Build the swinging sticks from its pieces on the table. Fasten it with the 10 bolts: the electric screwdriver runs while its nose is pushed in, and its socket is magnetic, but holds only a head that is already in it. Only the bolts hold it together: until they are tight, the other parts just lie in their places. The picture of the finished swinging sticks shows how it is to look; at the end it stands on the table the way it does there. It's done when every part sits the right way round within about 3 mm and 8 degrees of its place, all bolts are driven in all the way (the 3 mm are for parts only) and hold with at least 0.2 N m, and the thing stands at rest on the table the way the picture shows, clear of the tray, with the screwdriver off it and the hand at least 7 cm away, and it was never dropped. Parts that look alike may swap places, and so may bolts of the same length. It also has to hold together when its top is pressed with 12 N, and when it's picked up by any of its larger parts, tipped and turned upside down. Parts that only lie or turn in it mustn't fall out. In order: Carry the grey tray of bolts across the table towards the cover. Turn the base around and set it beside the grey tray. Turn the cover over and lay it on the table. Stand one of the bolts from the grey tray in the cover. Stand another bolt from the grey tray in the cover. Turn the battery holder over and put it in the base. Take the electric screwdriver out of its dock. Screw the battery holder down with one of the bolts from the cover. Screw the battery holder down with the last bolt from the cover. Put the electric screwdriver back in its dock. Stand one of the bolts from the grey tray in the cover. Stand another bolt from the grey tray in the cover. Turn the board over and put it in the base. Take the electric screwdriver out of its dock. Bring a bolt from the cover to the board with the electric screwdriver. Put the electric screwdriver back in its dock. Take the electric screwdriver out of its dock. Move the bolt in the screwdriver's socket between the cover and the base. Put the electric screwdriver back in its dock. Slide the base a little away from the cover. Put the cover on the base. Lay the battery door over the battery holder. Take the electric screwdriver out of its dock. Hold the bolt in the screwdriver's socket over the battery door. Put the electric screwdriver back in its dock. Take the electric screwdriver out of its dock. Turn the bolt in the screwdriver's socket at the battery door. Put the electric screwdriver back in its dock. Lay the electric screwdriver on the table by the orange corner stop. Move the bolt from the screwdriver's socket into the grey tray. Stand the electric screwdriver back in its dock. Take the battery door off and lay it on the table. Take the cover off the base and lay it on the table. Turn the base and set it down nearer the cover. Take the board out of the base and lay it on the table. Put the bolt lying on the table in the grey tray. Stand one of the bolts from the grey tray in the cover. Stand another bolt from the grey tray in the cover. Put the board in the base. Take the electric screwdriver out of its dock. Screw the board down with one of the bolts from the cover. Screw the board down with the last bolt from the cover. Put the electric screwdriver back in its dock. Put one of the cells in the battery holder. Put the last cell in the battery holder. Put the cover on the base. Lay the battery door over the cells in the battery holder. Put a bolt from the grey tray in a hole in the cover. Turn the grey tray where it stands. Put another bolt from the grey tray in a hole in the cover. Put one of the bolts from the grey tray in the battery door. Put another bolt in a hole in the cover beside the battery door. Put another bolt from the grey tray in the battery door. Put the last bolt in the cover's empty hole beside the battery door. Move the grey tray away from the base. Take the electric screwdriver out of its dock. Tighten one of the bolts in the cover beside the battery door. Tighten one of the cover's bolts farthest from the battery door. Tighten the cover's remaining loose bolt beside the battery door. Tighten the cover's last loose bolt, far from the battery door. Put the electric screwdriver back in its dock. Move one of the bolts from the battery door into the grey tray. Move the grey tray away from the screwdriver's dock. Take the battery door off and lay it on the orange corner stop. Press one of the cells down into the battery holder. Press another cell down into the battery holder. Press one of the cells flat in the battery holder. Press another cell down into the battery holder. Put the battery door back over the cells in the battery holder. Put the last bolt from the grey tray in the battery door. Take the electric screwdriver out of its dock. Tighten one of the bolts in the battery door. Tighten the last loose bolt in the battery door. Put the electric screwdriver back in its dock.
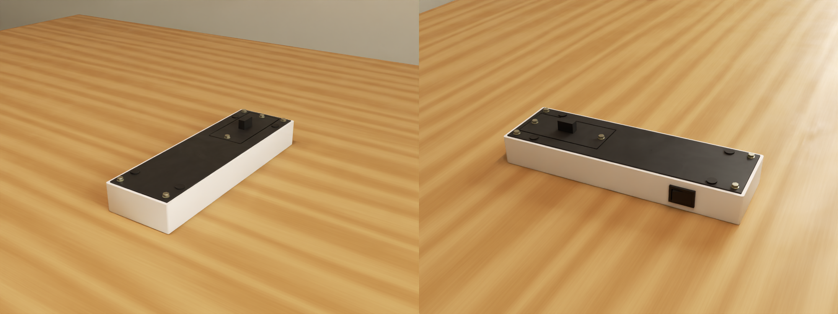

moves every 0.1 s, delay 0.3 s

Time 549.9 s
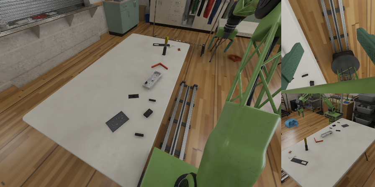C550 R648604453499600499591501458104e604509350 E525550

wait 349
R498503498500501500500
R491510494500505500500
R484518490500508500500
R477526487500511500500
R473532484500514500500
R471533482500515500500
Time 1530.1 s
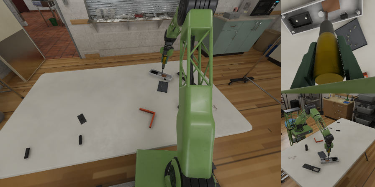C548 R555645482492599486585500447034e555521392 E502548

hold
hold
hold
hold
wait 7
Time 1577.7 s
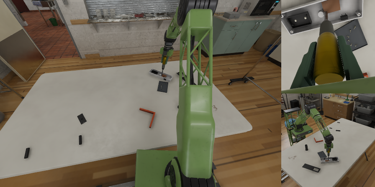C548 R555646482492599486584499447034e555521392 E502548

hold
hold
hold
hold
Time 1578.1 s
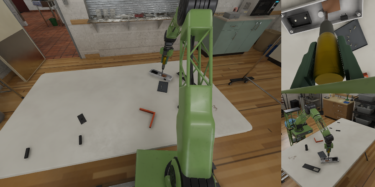C548 R555646482492599486585499447034e555521392 E502548

hold
hold
hold
hold
hold
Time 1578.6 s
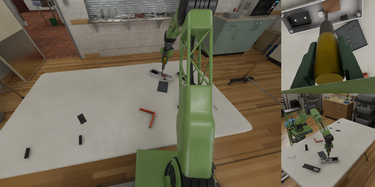C548 R555646482492599486584499447034e555521392 E502548

hold
hold
hold
hold
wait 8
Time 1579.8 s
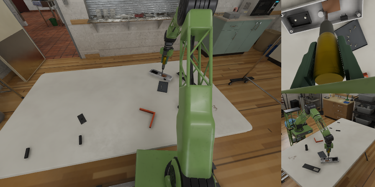C548 R555646482492599486585499447034e555521392 E502548

hold
hold
hold
hold
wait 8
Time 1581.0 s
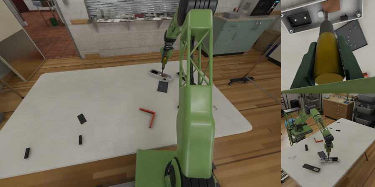C548 R555646482492599486585499447034e555521392 E502548

hold
hold
hold
hold
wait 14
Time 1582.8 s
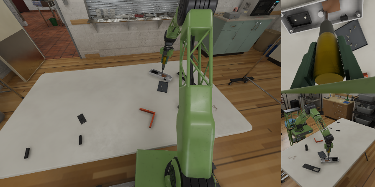C548 R555646482492599486584500447034e555521392 E502548

hold
hold
hold
hold
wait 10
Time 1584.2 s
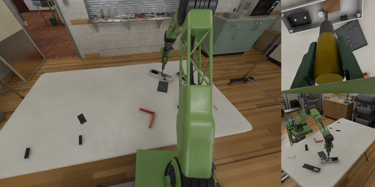C548 R555646482492599486585499447034e555521392 E502548

hold
hold
hold
hold
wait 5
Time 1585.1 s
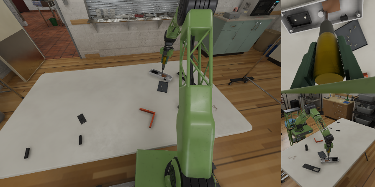C548 R555646482492599486585499447034e555521392 E502548

hold
hold
hold
hold
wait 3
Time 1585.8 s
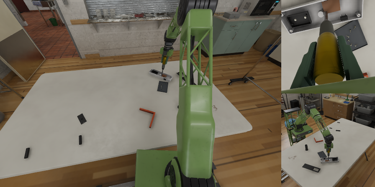C548 R555646482492599486585499447034e555521392 E502548

hold
hold
hold
hold
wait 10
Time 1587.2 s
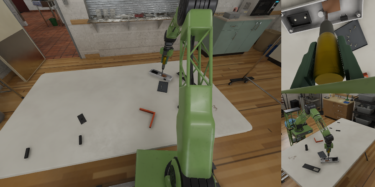C548 R555646482492599486584499447034e555521392 E502548

hold
hold
hold
hold
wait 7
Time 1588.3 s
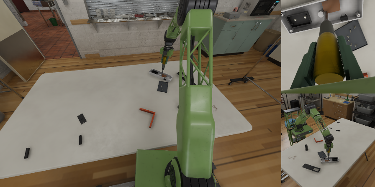C548 R555646482492599486585499447034e555521392 E502548

hold
hold
hold
hold
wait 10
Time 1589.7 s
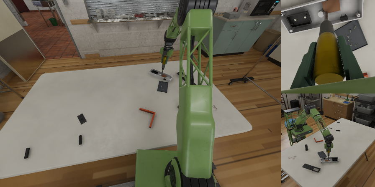C548 R555646482492599486584499447034e555521392 E502548

hold
hold
hold
hold
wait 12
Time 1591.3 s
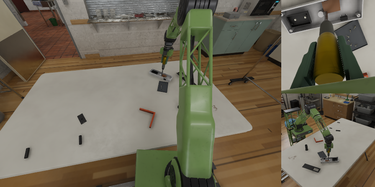C548 R555646482492599486585499447034e555521392 E502548

hold
hold
hold
hold
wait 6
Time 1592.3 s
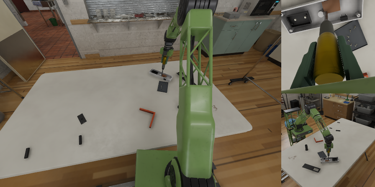C548 R555646482492599486584499447034e555521392 E502548

hold
hold
hold
hold
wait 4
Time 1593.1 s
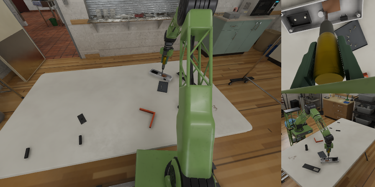C548 R555646482492599486584499447034e555521392 E502548

hold
hold
hold
hold
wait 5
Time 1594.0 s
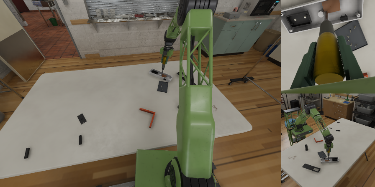C548 R555646482492599486584499447034e555521392 E502548

hold
hold
hold
hold
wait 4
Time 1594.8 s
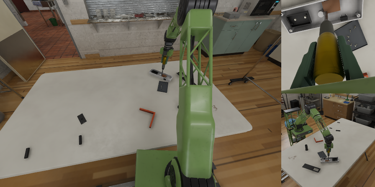C548 R555646482492599486584499447034e555521392 E502548

hold
hold
hold
hold
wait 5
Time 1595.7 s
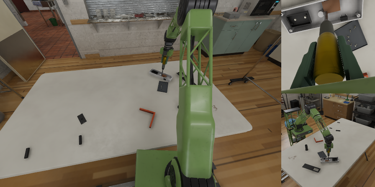C548 R555646482492599486585499447034e555521392 E502548

hold
hold
hold
hold
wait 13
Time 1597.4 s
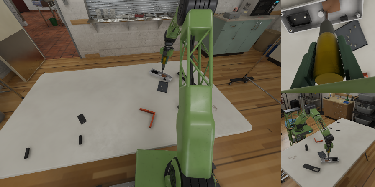C548 R555646482492599486585499447034e555521392 E502548

hold
hold
hold
hold
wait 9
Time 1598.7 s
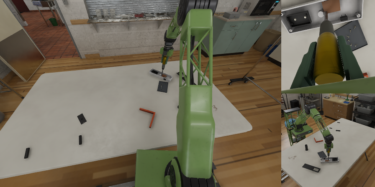C548 R555646482492599486585499447034e555521392 E502548

hold
hold
hold
hold
hold
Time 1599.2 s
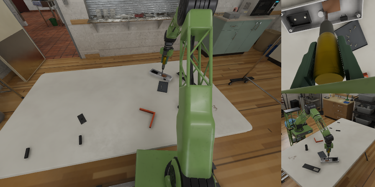C548 R555646482492599486584499447034e555521392 E502548

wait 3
R500499500
R499500500
R499501500
R499502501
R499503501
